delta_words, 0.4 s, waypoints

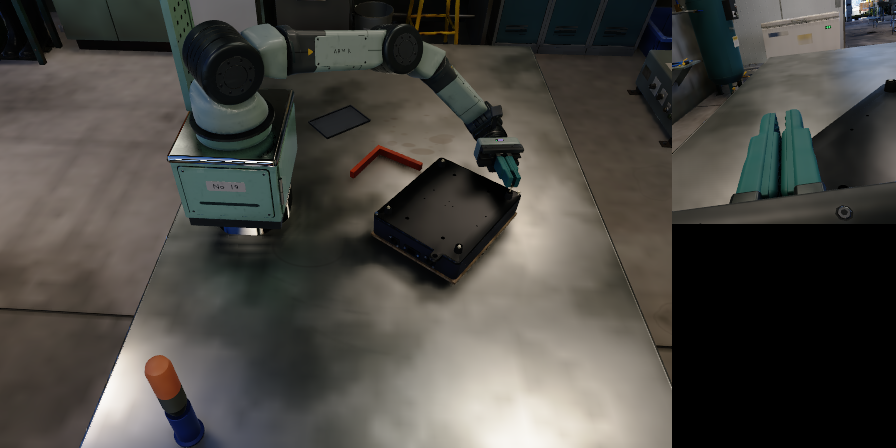R 375 724 858, 8 0 -100, -100 -4 -8, 6. Camera 831, 0 71 71, 100 1 0

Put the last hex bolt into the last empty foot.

R down 6 close 2
